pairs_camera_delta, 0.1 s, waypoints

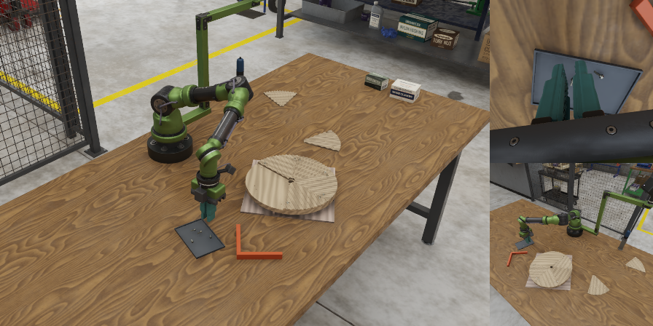R -112 159 1574, -4 83 55, 81 35 -47, 11. Camera 1079, 2 -82 -57

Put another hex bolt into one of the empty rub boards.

position x=-11 y=+8 z=-7 rotation rx=-0.8 ry=+8.0 rz=+5.2
